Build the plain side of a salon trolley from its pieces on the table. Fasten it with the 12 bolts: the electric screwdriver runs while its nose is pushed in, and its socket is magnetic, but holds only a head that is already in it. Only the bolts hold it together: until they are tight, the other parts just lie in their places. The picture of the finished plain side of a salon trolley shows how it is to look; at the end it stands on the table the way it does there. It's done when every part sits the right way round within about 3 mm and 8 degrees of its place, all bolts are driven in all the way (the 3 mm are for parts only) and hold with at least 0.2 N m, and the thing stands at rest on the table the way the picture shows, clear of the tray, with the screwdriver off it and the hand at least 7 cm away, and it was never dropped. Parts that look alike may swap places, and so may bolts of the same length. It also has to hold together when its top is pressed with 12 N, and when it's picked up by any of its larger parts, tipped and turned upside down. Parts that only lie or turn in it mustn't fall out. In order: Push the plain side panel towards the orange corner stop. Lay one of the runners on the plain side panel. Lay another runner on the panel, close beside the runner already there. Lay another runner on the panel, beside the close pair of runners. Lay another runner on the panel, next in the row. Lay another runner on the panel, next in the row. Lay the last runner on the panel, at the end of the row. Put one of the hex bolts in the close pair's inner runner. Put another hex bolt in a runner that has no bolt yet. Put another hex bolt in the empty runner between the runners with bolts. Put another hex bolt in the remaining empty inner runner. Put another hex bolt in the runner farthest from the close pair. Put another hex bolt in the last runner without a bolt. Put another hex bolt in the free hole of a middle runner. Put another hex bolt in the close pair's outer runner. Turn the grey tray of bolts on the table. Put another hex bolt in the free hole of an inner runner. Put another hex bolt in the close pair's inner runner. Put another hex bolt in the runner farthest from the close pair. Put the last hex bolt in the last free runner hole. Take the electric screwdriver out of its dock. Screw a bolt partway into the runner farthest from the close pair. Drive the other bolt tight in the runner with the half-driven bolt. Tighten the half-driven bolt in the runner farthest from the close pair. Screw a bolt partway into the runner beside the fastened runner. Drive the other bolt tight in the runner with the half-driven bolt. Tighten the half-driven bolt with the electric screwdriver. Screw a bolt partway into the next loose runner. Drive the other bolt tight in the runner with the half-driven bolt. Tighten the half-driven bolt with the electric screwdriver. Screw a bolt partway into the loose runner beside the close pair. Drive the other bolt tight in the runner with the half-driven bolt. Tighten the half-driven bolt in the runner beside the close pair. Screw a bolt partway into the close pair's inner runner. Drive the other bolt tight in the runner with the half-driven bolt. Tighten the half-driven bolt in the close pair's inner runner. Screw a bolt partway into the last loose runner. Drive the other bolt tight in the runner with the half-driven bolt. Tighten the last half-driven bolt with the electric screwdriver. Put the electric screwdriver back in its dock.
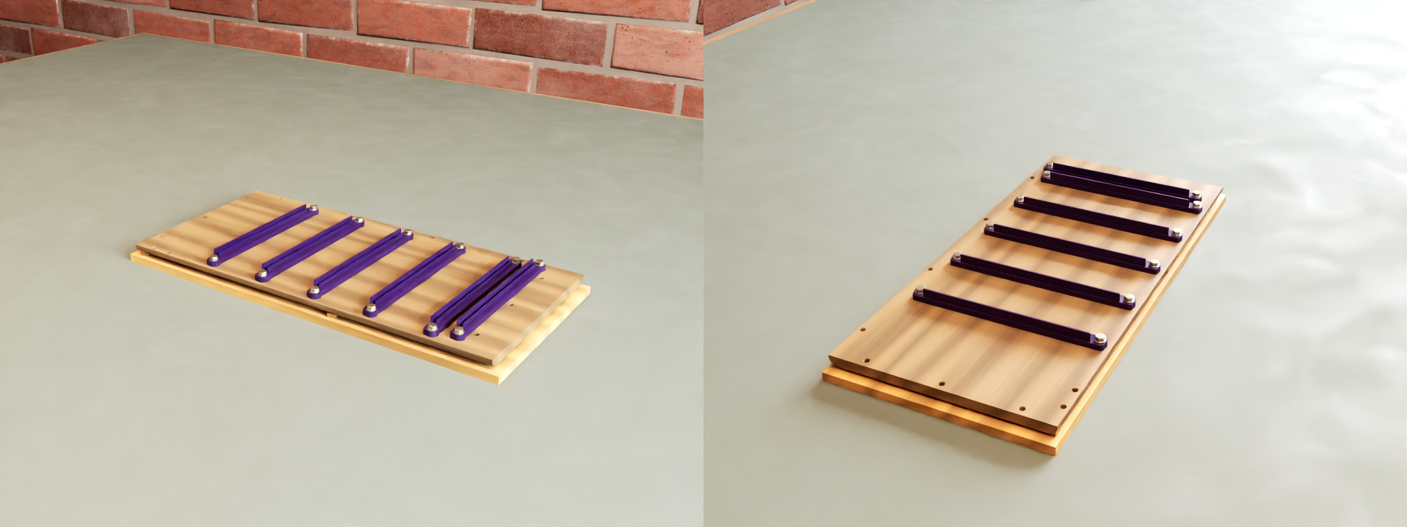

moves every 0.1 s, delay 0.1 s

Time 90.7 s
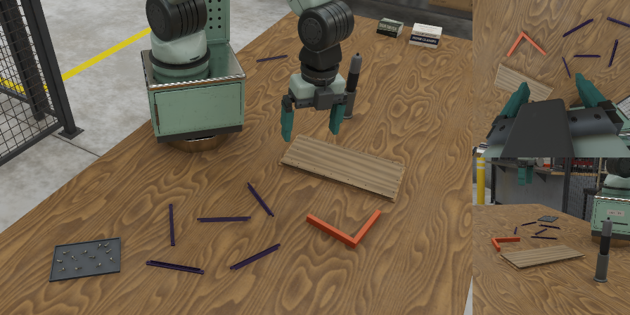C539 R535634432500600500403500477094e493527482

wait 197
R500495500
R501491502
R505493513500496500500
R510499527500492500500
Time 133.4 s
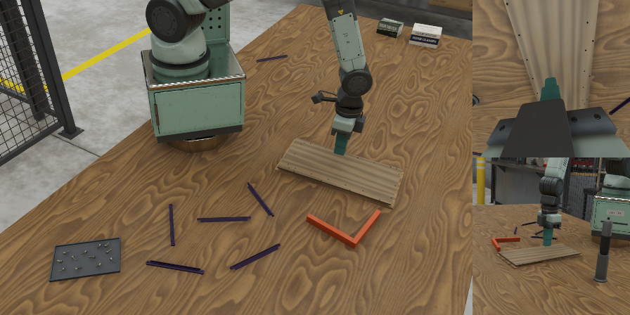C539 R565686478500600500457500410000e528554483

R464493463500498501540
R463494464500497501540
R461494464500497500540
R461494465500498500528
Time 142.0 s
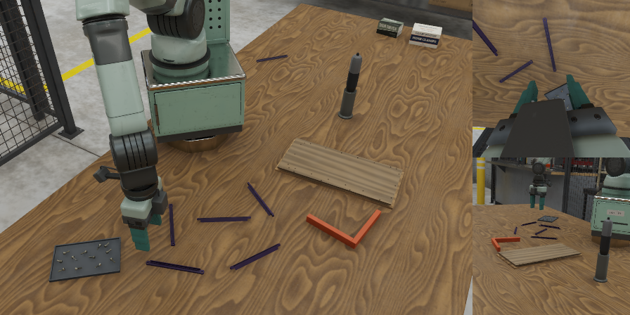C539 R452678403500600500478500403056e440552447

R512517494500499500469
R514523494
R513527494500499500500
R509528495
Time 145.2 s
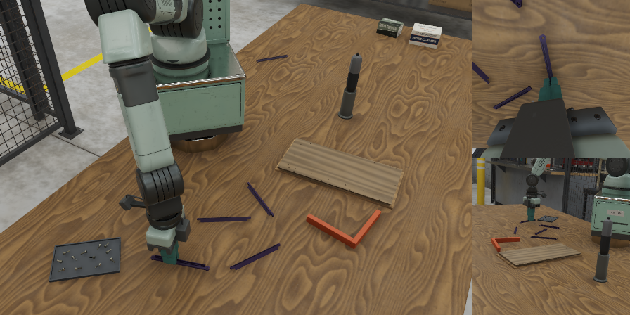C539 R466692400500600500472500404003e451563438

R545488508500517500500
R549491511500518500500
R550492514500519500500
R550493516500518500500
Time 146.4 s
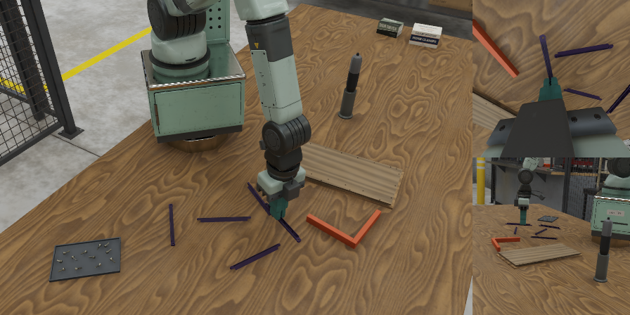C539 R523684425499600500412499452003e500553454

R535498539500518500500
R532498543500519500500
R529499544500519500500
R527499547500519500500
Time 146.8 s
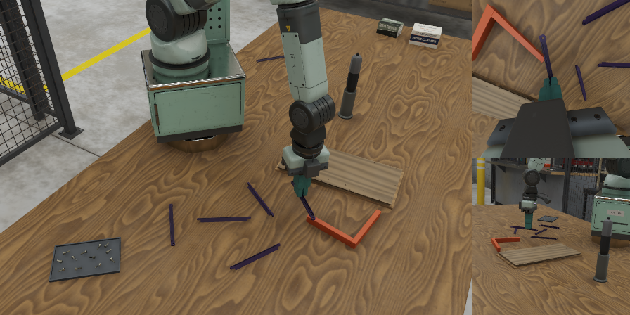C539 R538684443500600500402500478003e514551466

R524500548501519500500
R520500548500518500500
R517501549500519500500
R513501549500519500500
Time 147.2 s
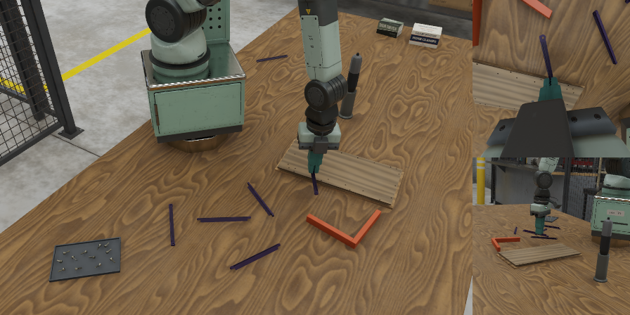C539 R549684466500600500400500509003e526549486

R509501550500519500500
R506502549500518500500
R503502547501518500500
R500503541501516500500
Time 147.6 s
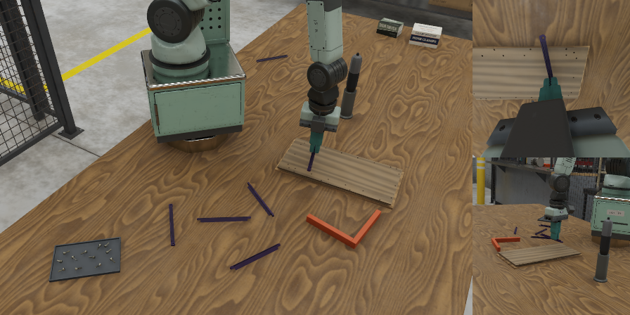C539 R552684487500600500407500537003e532548502

R498504533500512500500
R498505523
R498505513
R499503506
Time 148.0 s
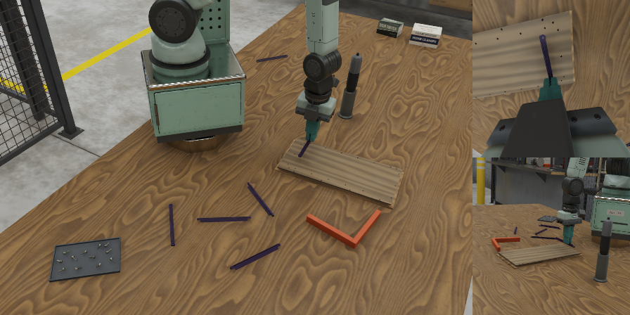C539 R552686497500600500412500547003e533548508

hold
hold
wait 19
R500500499
R499501498
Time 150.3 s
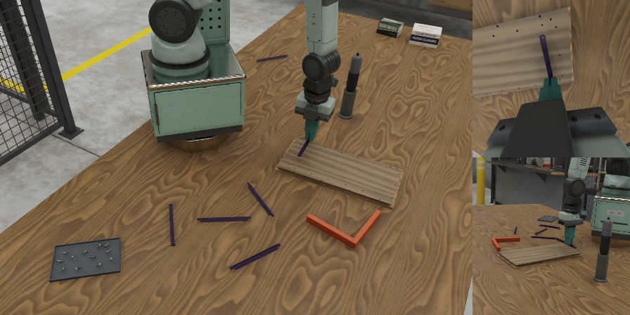C539 R551687498500600500411500546003e534549509

R498504496
R496506494
R496508493
R496510492
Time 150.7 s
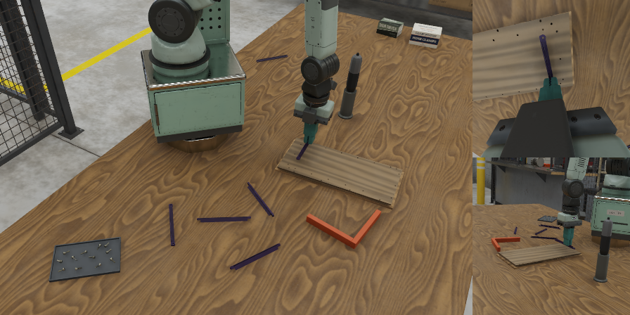C539 R550688496500600500411500546003e534550506

R497511494
R498511496
R499509498
R500506500
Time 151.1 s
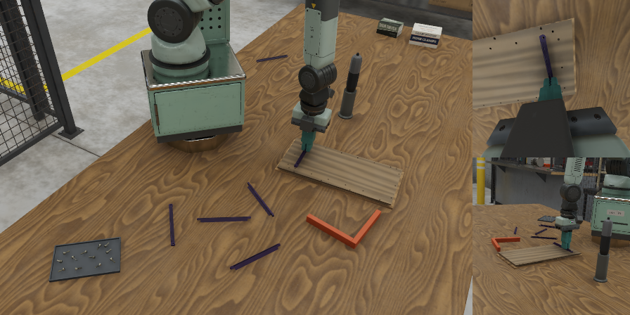C539 R549693494500600500411500546003e536554501

R500504501
R500502500
hold
hold
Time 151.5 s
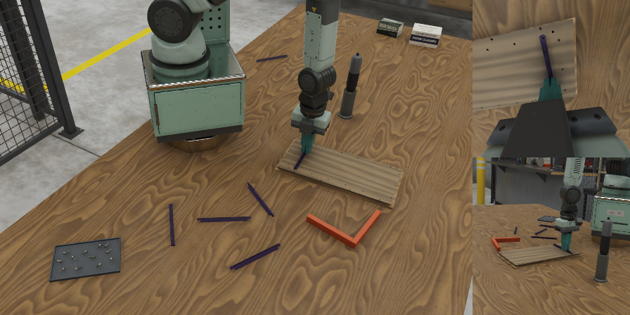C539 R549695494500600500411500547003e536555500

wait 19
R500500500500500500515
R500500500500500500507
hold
hold
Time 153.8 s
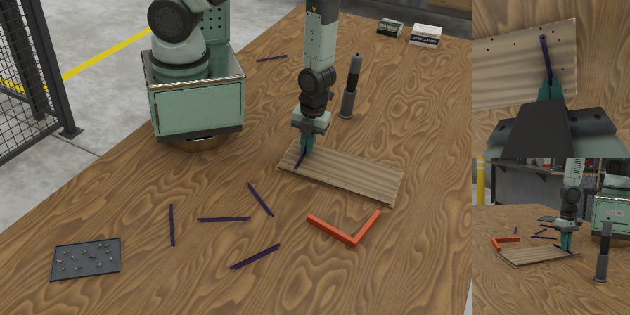C539 R549695494500600500411500546012e536555500

hold
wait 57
R500496500
R500490499
R497485490500502500500
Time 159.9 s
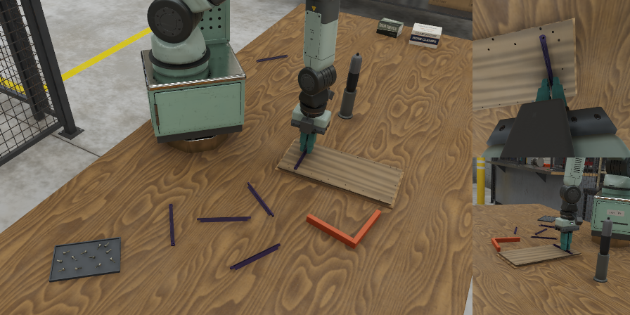C539 R549693493500600500411500546010e535554501

R493482477500505500540
R488482464500508500540
R485485456500510500540
R484488451500510500531
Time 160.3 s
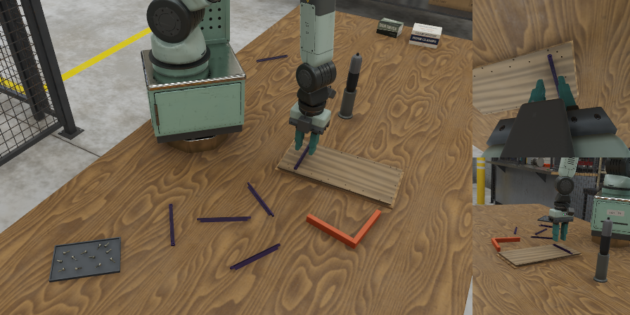C539 R544685479500600500417500556044e529548494

R484489450500509500500
R484491450500509500500
R484492448500510500500
R484493449500510500500
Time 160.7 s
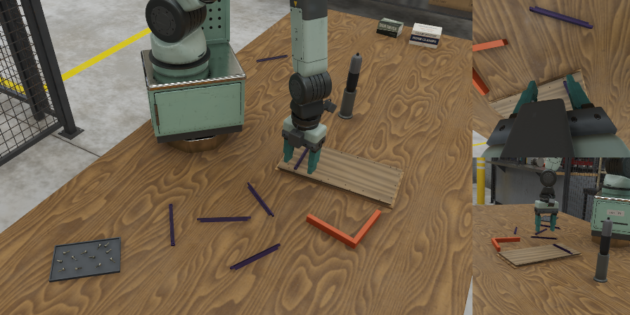C539 R538681460500600500425500566060e523546485

R484493450500509500500
R483494449500509500500
R483495449499509500500
R484496450499509500500
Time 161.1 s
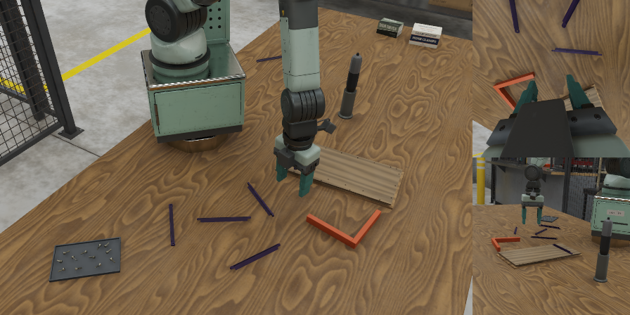C539 R531679438501600501435500576060e517547474

R483496448500510500500
R485497452500509500500
R487498458500508500500
R490500468500505500500
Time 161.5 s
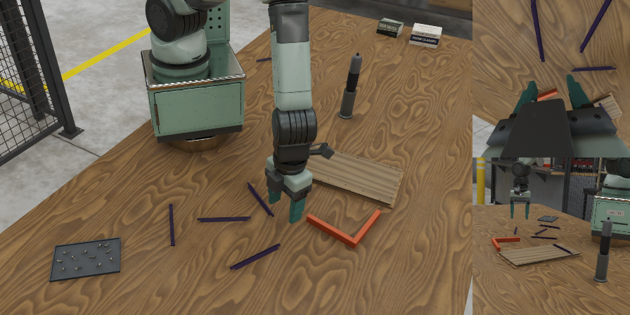C539 R524677417501600500445500584060e513552465

R494501480499502500500
R497502491
hold
R500500499500500500500
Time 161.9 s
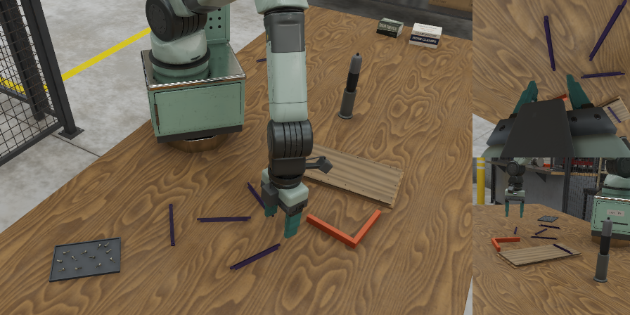C539 R521677410500600500448500586060e511555460

hold
Re507502504
hold
R500500501
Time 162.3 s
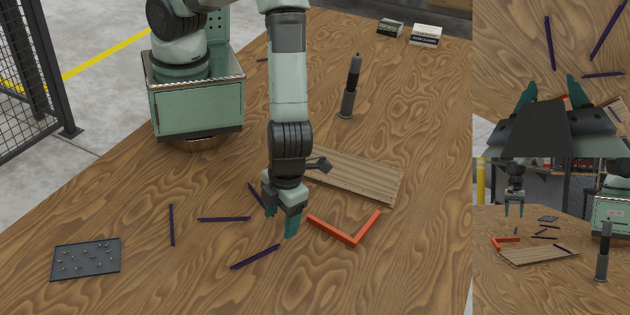C539 R521677409500600500448500586060e512556461

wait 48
R500501500500500500468
R501504502
R502508504500501500500
R503515508
